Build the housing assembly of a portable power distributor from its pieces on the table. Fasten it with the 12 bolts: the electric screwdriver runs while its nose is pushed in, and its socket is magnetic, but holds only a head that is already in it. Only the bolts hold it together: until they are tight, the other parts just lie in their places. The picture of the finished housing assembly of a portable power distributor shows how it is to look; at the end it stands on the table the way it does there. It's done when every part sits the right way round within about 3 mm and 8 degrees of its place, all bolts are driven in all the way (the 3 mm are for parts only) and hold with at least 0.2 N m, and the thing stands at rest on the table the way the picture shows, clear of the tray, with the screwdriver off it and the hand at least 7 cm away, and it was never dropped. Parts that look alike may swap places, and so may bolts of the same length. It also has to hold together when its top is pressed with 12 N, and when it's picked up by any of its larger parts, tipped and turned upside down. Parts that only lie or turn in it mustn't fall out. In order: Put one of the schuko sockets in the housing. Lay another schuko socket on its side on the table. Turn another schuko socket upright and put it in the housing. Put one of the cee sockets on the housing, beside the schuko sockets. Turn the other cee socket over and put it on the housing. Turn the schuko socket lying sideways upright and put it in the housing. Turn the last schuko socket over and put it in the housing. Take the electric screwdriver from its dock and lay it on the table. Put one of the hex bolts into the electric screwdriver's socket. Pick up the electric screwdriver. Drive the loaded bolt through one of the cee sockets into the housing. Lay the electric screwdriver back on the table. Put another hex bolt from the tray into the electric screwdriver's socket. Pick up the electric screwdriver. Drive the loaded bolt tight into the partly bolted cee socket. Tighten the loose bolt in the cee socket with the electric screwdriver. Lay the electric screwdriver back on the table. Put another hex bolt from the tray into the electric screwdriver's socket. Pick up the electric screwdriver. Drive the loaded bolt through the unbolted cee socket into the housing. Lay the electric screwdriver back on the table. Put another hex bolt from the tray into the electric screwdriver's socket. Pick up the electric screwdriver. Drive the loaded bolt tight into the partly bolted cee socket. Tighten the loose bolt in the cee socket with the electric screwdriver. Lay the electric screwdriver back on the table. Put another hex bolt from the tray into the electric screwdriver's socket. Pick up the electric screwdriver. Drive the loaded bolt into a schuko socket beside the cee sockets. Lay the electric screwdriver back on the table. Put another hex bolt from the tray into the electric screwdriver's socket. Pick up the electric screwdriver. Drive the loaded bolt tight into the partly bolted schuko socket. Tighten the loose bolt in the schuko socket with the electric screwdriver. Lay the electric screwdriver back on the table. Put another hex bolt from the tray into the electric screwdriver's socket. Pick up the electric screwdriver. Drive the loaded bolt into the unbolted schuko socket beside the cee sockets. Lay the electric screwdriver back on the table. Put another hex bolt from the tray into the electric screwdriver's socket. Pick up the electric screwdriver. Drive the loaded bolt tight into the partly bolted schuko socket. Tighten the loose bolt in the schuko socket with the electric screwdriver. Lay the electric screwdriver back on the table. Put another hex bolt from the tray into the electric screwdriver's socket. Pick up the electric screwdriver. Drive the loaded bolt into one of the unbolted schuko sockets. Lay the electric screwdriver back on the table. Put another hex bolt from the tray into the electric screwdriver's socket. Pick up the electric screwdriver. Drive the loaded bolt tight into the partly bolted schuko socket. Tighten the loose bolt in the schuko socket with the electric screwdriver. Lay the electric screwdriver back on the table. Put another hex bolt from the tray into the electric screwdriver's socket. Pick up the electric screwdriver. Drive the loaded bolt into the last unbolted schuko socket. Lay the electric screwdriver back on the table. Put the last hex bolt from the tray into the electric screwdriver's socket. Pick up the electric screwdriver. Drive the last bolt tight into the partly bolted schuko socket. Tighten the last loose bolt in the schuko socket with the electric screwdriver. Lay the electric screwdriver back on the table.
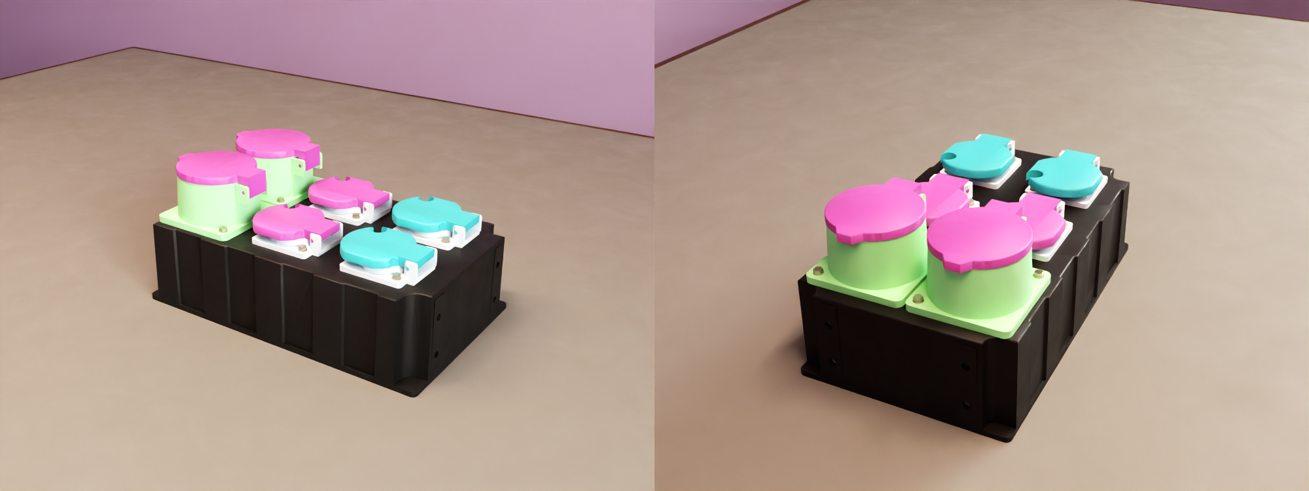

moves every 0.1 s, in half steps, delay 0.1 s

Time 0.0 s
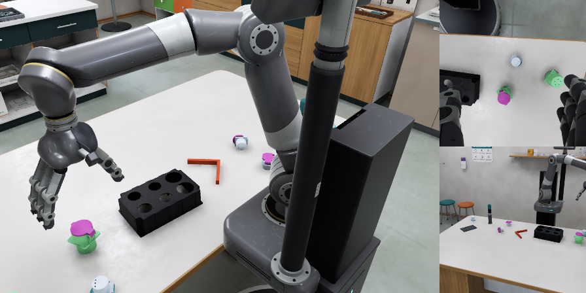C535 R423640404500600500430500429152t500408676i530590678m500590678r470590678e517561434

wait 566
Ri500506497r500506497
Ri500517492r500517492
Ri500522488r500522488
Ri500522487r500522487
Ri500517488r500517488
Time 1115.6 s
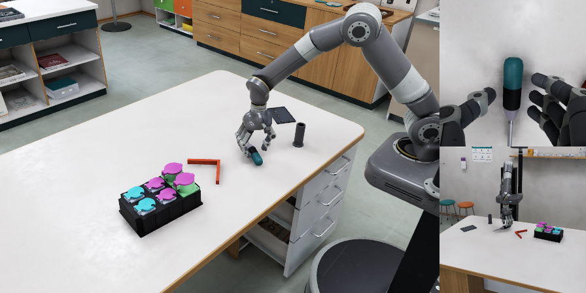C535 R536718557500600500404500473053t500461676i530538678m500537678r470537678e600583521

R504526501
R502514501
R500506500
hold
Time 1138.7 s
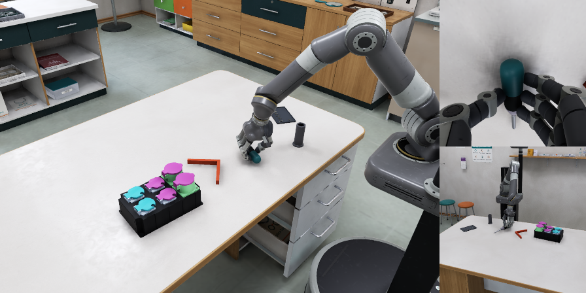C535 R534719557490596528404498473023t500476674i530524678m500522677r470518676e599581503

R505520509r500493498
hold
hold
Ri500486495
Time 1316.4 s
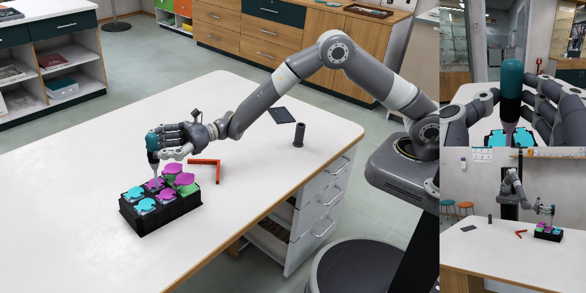C535 R451664481413500450450500587030t500470676i530523678m500523678r470523678e585599518

R502510501
R499512502
R498512499
R501514498
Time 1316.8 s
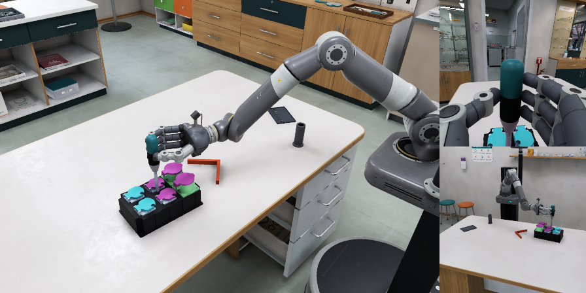C535 R451667481413500450450500587030t500470676i530523678m500523678r470523678e584601518

R503512500
R502510501
R502508501
R500506500
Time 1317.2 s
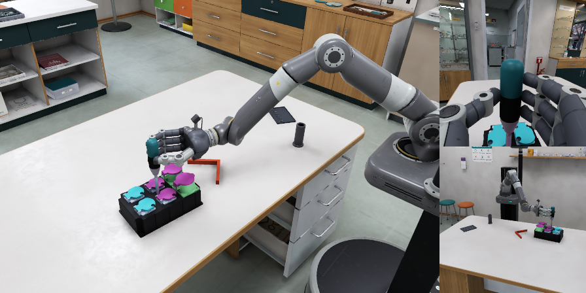C535 R451670481413500450450500587030t500470676i530523678m500523678r470523678e583602519

R500504500
hold
hold
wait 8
R502500501
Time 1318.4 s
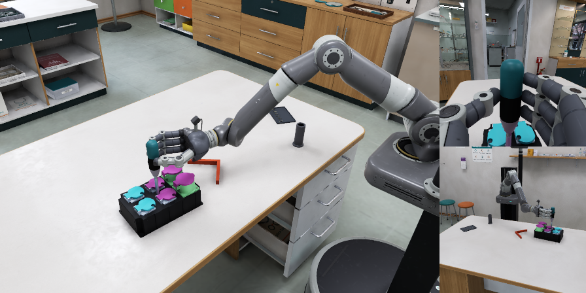C535 R451671481413500450450500587030t500470676i530523678m500523678r470523678e583603519

R502506501
R502512501
R503516500
R503518500
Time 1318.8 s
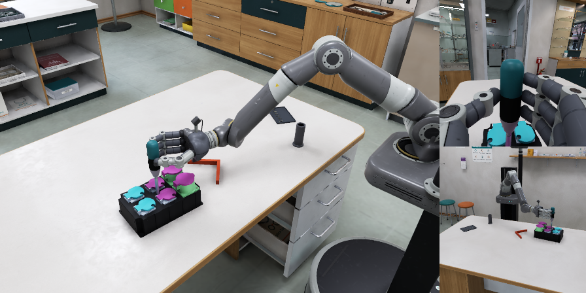C535 R451672481413499450450500587030t500470676i530523678m500523678r470523678e582603519

R502518501
R500516500
R500514500
R502516501
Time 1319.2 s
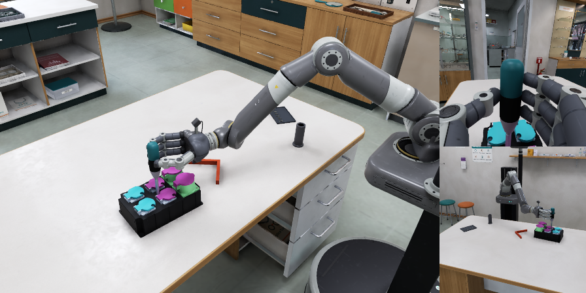C535 R451673481413499450450501587030t500470676i530523678m500523678r470522678e582604519

R502516501
R502518501
hold
R500520500
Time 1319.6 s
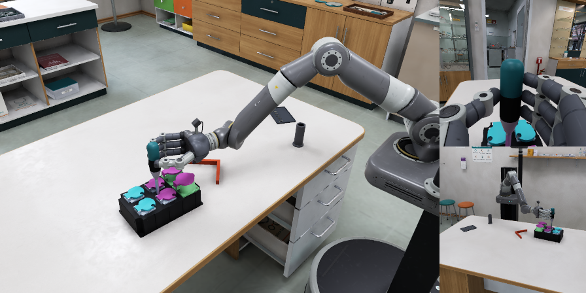C535 R452673481413499450450501587030t500470676i530523678m500523678r470522678e581605519

hold
hold
R503520500
R502522501i500484494
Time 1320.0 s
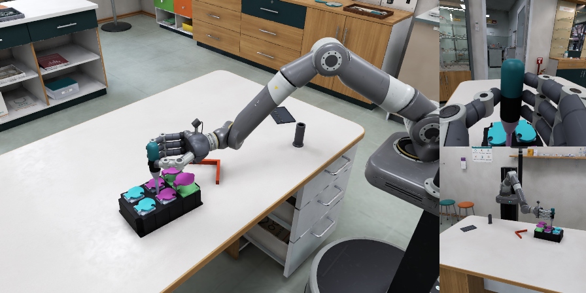C535 R452673481414499450450500586030t500470675i530523678m500523678r470523678e581605519

Ri500485494r500485494
hold
R502524501
hold
